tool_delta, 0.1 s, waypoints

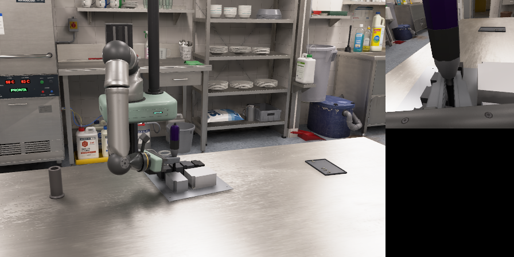R -56 514 1326, 78 16 61, 62 -1 -79, 10. Base. Camera 595, 0 29 96, 100 -2 0

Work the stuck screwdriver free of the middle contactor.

R501502499500501500518 B500500500
